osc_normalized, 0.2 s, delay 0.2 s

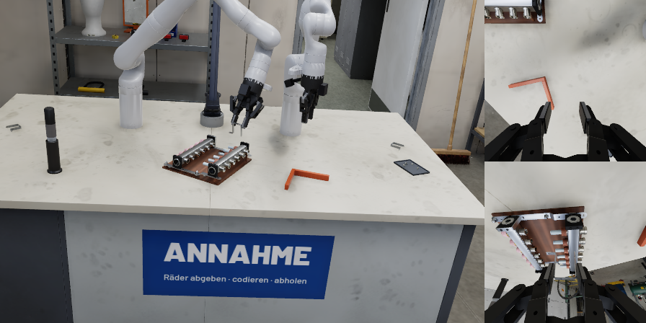R 351 97 913, 42 -29 -86, 57 82 0, 35. L 390 327 961, 0 0 -100, -86 51 0, 44. Camera 2093 -18 1566, -90 7 -42, 4 100 7

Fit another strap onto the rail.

[-0.022, 0.041, -0.071, -0.018, -0.030, 0.016, 1.00, 0.000, 0.000, 0.000, 0.000, 0.000, 0.000, -0.02]
